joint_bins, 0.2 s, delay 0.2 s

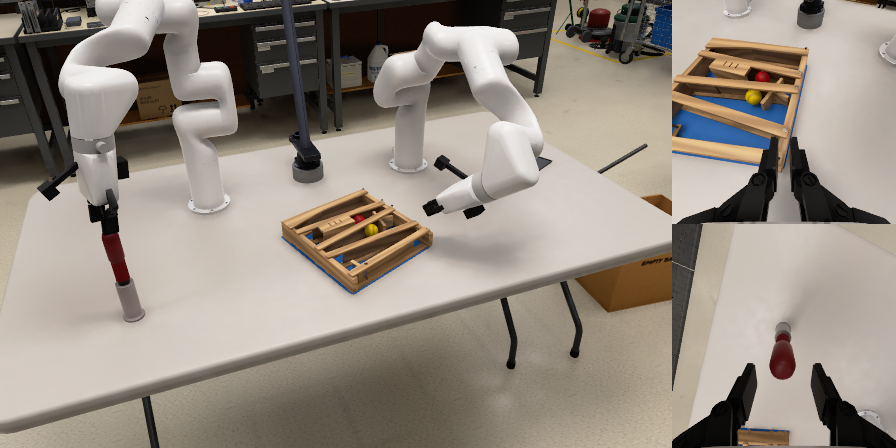R joints -8 0 -18 113 -6 61 45, 501 -566 261, 5 -13 -99, -93 -37 0, 58. L joints -1 42 6 83 25 100 -151, 507 187 119, -67 -42 -61, -51 86 -2, 12. Camera 1566 -414 833, -81 26 -53, 33 94 -4

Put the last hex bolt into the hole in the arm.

128 128 128 128 128 128 128 166 127 126 128 127 128 131 129 35
